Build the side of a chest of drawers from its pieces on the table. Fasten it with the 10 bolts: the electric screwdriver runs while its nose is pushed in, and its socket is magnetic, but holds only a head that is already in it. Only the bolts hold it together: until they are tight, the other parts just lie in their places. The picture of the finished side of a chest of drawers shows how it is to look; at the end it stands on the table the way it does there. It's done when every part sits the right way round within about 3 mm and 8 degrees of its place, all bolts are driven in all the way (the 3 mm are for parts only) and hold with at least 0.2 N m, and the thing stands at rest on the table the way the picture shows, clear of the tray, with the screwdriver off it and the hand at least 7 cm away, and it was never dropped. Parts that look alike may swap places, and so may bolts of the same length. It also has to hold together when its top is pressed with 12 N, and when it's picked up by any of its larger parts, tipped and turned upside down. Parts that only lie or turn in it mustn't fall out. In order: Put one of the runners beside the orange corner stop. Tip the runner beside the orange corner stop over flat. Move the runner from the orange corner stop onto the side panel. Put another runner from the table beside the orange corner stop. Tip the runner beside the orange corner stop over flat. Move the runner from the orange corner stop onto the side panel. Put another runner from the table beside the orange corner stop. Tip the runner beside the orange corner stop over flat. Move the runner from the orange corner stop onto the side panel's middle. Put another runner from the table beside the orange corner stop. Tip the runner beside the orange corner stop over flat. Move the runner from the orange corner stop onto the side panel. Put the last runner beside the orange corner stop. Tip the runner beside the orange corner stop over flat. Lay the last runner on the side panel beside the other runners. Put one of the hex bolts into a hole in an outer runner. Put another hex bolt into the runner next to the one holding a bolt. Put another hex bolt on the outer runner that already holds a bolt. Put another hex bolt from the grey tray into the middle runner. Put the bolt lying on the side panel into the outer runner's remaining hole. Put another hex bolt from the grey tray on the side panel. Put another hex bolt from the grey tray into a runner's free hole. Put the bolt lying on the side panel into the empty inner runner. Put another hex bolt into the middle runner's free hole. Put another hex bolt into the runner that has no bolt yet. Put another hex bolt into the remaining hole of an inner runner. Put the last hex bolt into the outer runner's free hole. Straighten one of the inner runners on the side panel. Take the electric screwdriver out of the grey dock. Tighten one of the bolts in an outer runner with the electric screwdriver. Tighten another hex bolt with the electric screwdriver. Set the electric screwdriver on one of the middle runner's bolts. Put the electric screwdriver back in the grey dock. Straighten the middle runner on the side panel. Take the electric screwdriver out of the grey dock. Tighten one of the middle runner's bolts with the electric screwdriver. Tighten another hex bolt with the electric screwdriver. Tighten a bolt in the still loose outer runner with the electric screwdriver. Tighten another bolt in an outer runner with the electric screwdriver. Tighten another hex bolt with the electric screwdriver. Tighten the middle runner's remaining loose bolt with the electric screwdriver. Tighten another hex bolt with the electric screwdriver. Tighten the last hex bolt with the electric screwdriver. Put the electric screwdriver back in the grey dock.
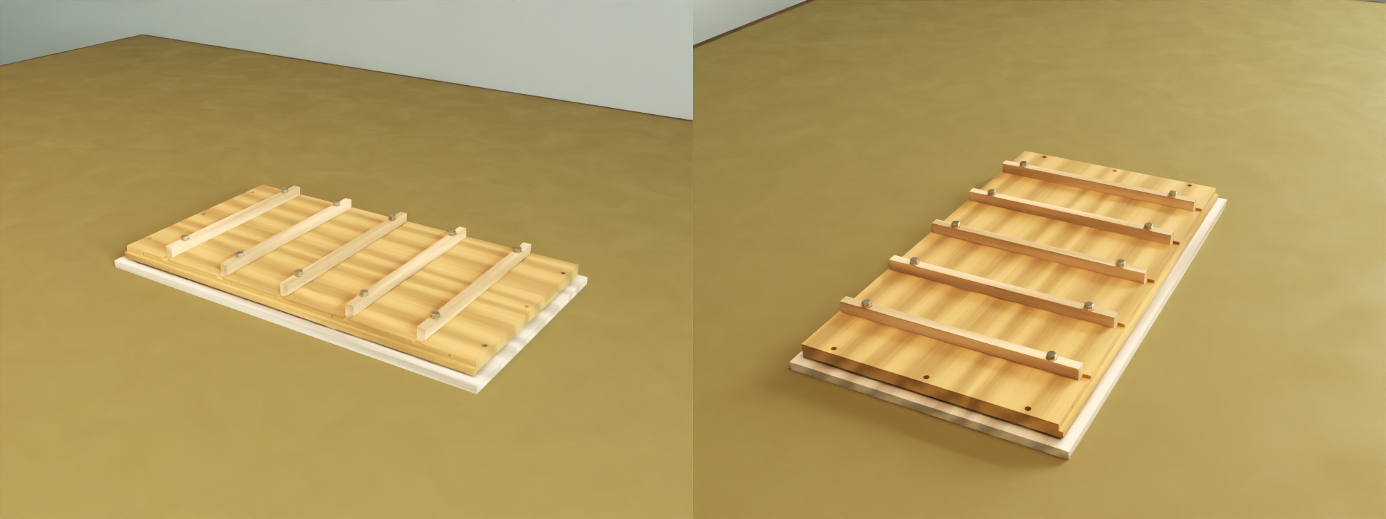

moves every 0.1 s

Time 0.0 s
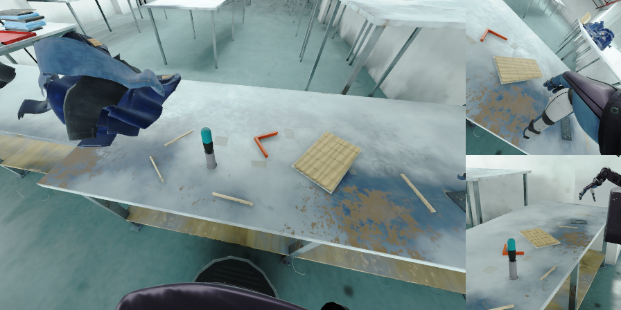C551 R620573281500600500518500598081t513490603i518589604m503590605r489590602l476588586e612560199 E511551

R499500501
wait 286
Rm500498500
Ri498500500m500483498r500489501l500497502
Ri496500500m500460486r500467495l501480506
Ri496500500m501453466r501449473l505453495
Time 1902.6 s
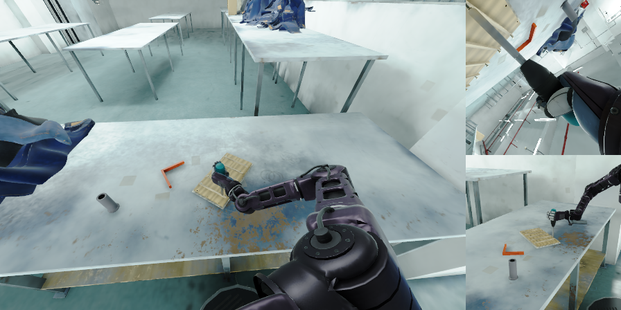C545 R488629361501497600400506502000t514538601i518544603m504540602r490543602l476551591e568592313 E466544

hold
hold
hold
Rl501499500
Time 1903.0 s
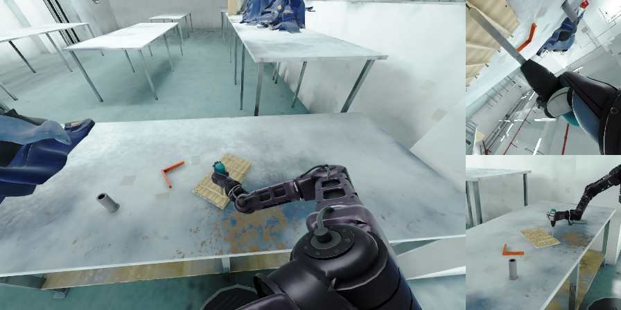C545 R488629361501497600400506502000t514538601i518544603m504540602r490543602l476551591e568592313 E466544

R500503499
hold
R499502499
R499501499
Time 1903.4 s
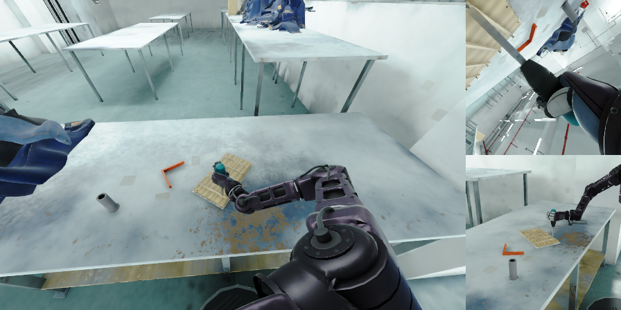C545 R488629361502497600400506502000t514538601i517544603m504540602r490543602l477551591e568592313 E466544

R499501499
Rt504519491
R499502498
hold
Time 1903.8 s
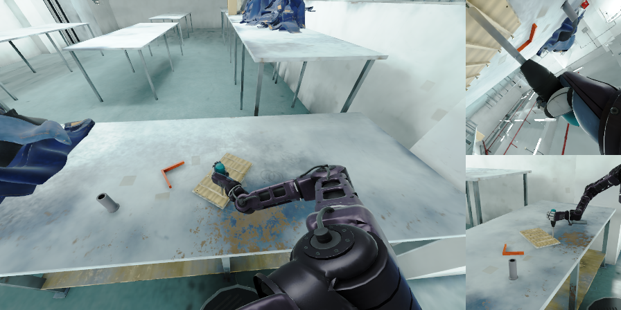C545 R488629361501497600400506502000t514538601i518544603m504540602r490543602l477551591e567592313 E466544

R499502499
hold
R500502499
hold
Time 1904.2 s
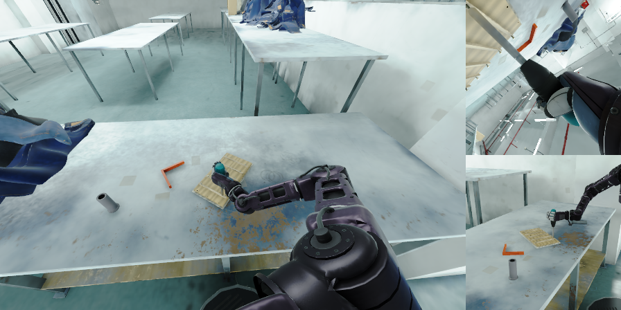C545 R488629361501497600400506502000t514538601i517544603m504540602r490543602l477551591e567592313 E466544

hold
R499502499
Rl501499500
hold
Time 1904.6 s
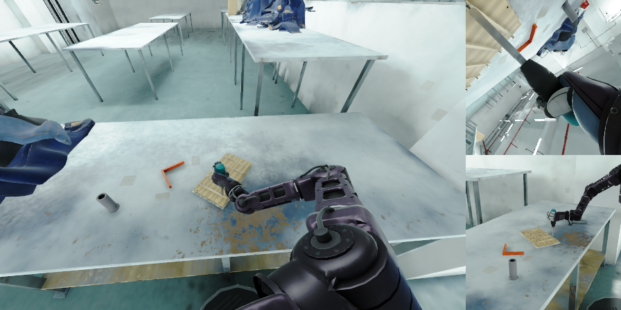C545 R488630361501497600400506502000t514538601i518544603m504540602r490543602l477551591e567592313 E466544

hold
R499502499
hold
hold
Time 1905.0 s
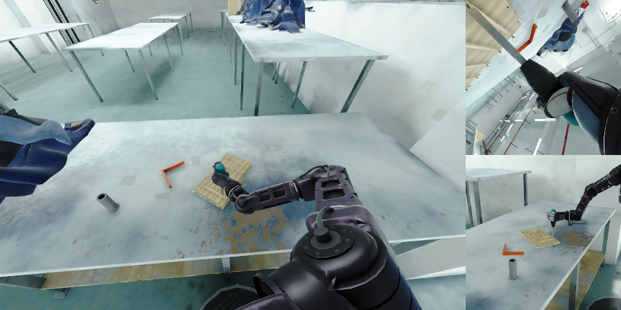C545 R488630361501497600400506502000t514538601i518544603m504540602r490543602l477551592e567593313 E466544

R499502498
hold
hold
R499502499
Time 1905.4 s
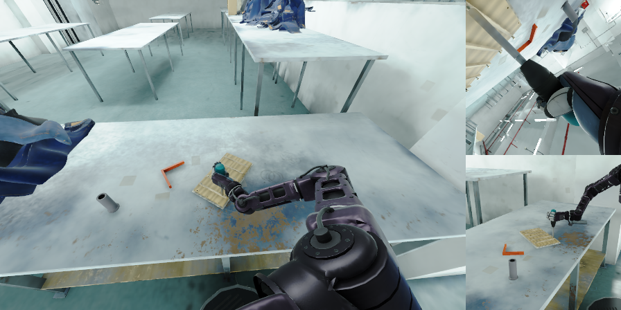C545 R488630361501497600400506502000t514538601i518544603m504540602r490543602l477551592e567593313 E466544

hold
hold
R500502499
hold
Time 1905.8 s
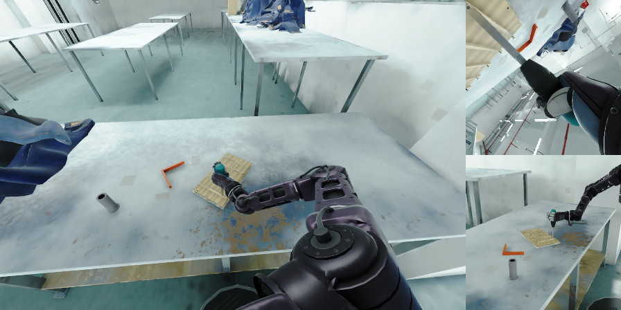C545 R488630361501497600400506502000t514538601i518544603m504540602r490543602l477551592e567593313 E466544

hold
R499502499
hold
hold
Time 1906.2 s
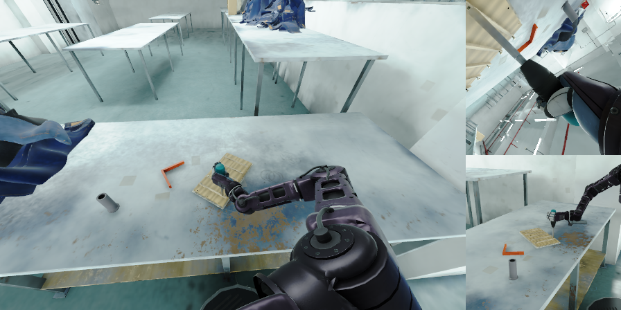C545 R488630361501497600400506502000t514538601i518544603m504540602r490543602l477551592e567593313 E466544

hold
hold
R499502499
hold
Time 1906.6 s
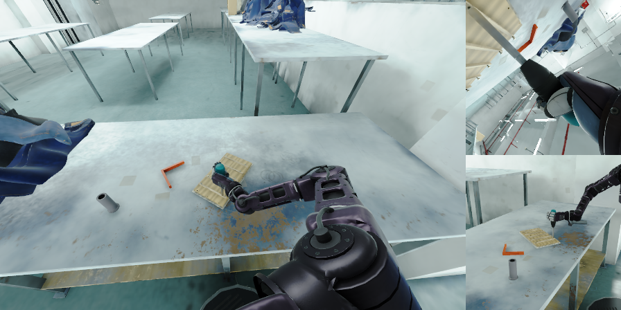C545 R488630361501497600400506502000t514538601i518544603m504540602r490543602l477551592e567593313 E466544

hold
Rl501498499
hold
Rl501499500
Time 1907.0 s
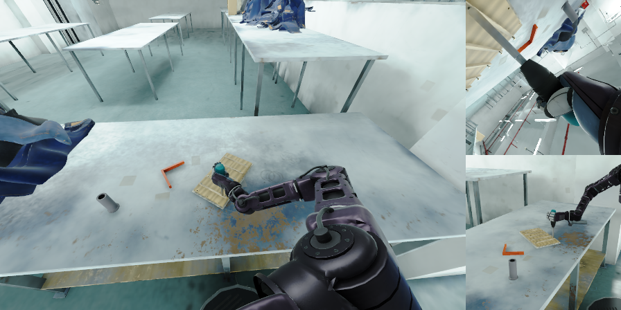C545 R488630361501497600400506502000t514538601i518544603m504540602r490543602l477550591e567593313 E466544

Rl501500500
hold
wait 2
Rl501500500
R500502499t504519490
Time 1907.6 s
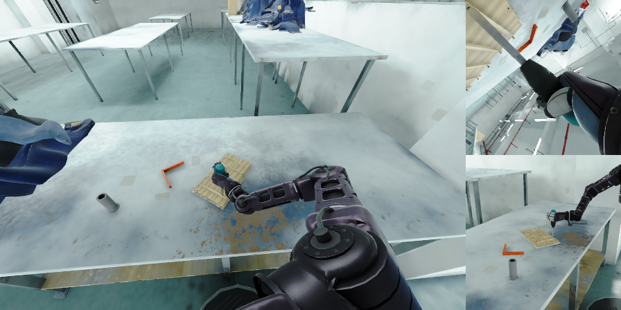C545 R488630361501497600400506502000t514538601i518544603m504540602r490543602l478551591e567593313 E466544

hold
Rl499500500
R499502499t504518492
hold
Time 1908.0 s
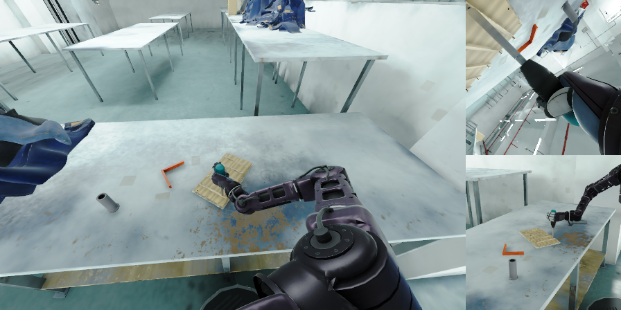C545 R488630361501497600400506502000t514538601i518544603m504540602r490543602l477552591e567593313 E466544

Rt504518491l501499500
R500502499
hold
hold
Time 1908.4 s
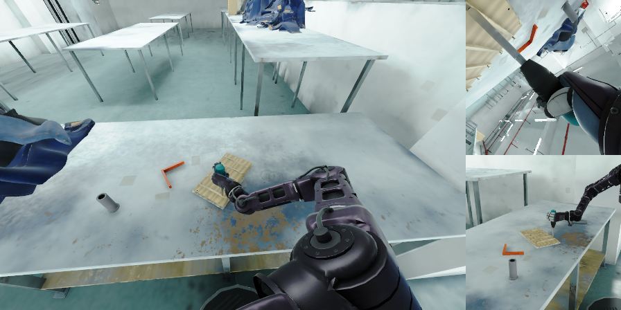C545 R488630361501497600400506502000t514538601i518544603m504540602r490543602l477552591e567593313 E466544

hold
hold
hold
R499502499
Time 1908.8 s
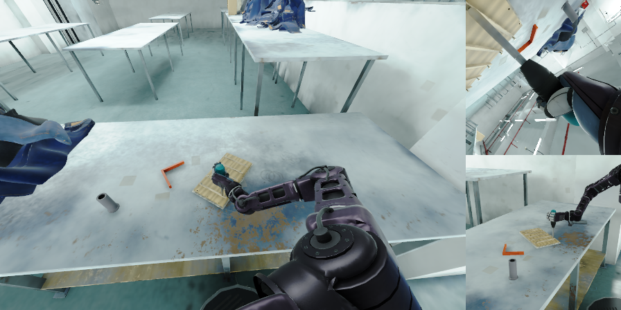C545 R488630361501497600400506502000t514538601i518544603m504540602r490543602l477552591e567593313 E466544

hold
hold
R500502499
hold
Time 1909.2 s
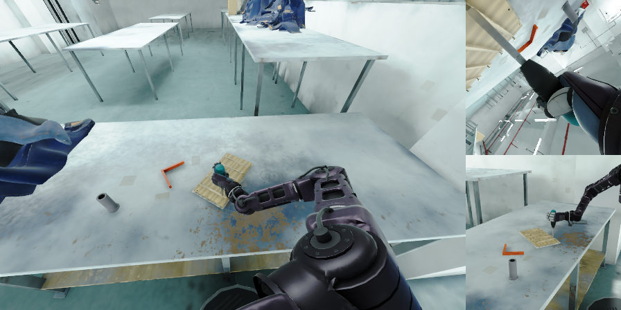C545 R488631361501497600400506502000t514538601i518544603m504540602r490543602l477552591e567593313 E466544

hold
hold
hold
hold
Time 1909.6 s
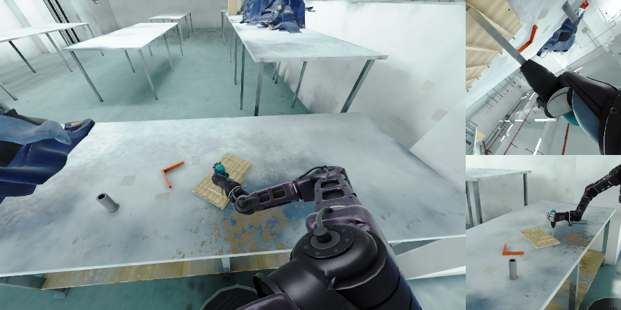C545 R488631361501497600400506502000t514538601i518544603m504540602r490543602l477552591e567593313 E466544

hold
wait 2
R499502499
hold
Rl501499500
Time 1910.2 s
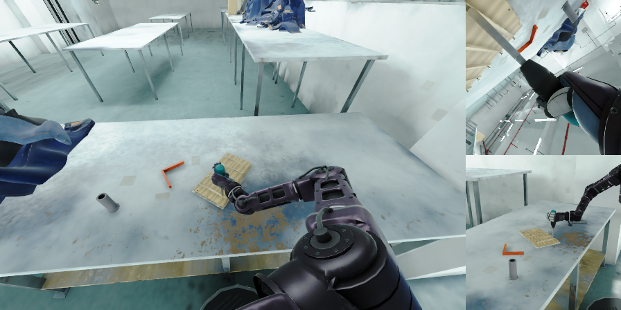C545 R488631361501497600400506502000t514538601i518544603m504540602r490543602l477552591e567593313 E466544

R500502499
hold
hold
hold
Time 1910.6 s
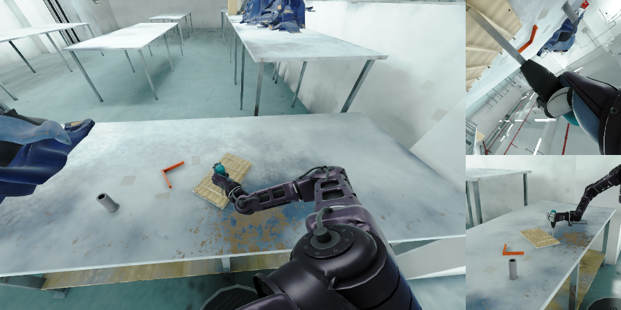C545 R488631361501497600400506502000t514538601i518544603m504540602r490543602l477552591e567593313 E466544

hold
Rt505518492
hold
Rt505518491
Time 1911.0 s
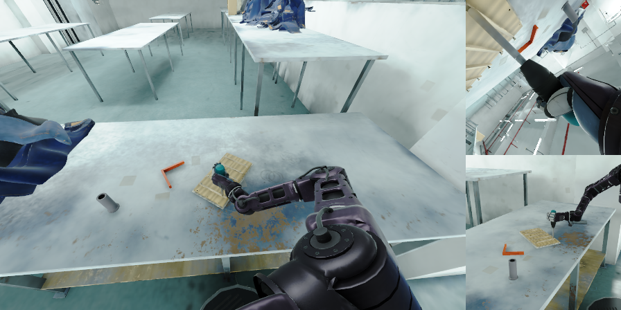C545 R488631361501497600400506502000t514538601i518544603m504540602r490543602l477552591e567593313 E466544

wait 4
R499502499
hold
hold
R500502499
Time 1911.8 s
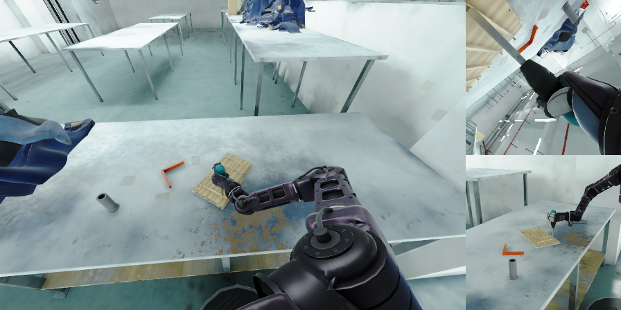C545 R488631361501497600400506502000t515538601i518544603m504539602r490543602l477552591e567593313 E466544

hold
hold
hold
hold
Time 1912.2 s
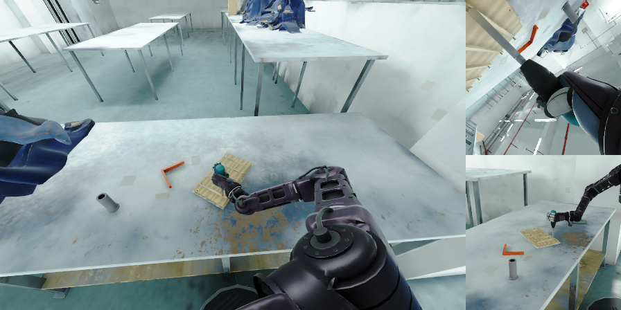C545 R488631361501497600400506502000t515538601i518544603m504539602r490543602l477552591e567593313 E466544

hold
Ri499482490
hold
R499502499
hold
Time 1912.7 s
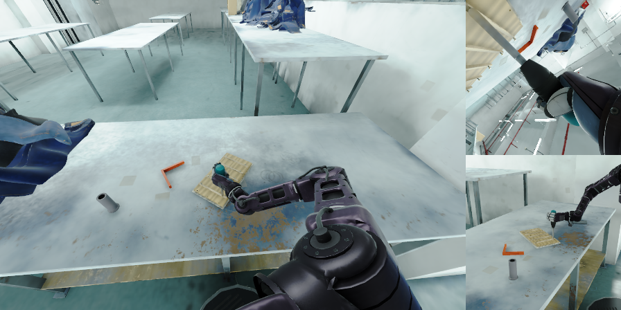C545 R488631361501497600400506502000t514538601i517544603m504539602r490543602l477552591e567593313 E466544

hold
hold
hold
R500502499l500499500
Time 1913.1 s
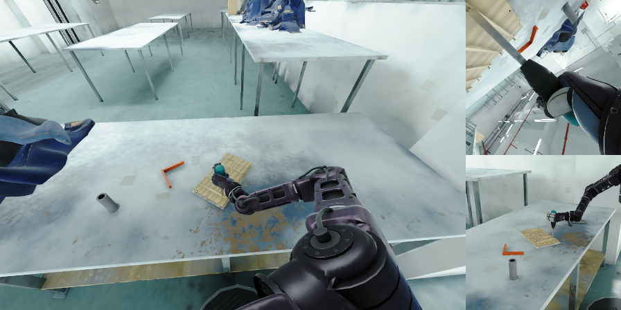C545 R488631361501497600400506501000t514538601i517544603m504539602r490543602l477552591e567593313 E466544

hold
hold
hold
Rt504518491
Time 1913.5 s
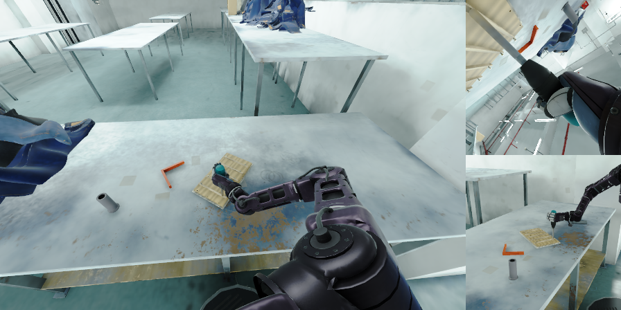C545 R488631361501497600400506502000t514538601i517544603m504539602r490543602l477552591e567593313 E466544

hold
hold
hold
hold
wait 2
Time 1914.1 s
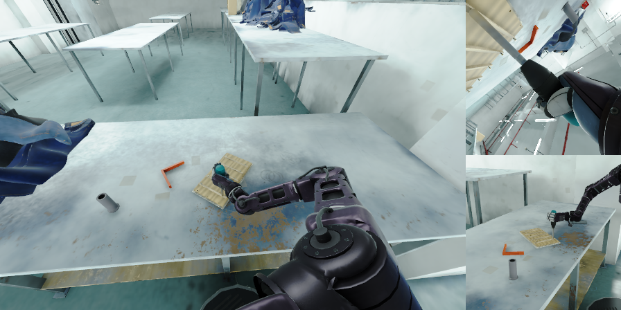C545 R488631361501497600400506502000t514538601i517544603m504539602r490543602l477552591e567593313 E466544

hold
Re507518483
R499502500
R501501500
